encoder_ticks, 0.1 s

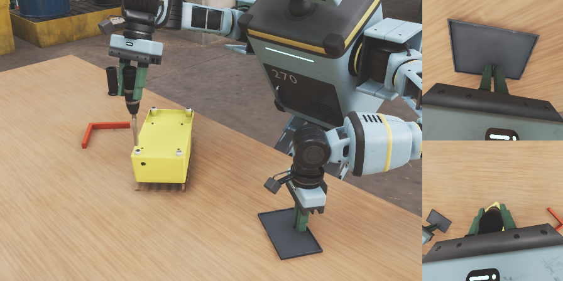R joints 138 11 -79 57 -95 91 -150, 686 -71 277, 34 10 -94, 29 -96 0, 32. L joints 117 56 -92 105 -95 84 14, 511 302 15, 0 0 -100, -57 -82 0, 8. Torso joints 307. Base. Camera 1160 668 656, -61 -61 -51, -71 70 0
3618,2176,1147,2699,963,3087,337,32,3385,2688,1000,3241,964,3004,2205,8,307,0,0,2048

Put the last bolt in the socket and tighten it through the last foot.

3619,2176,1147,2698,963,3088,336,0,3384,2687,999,3240,964,3002,2204,5,307,0,0,2048
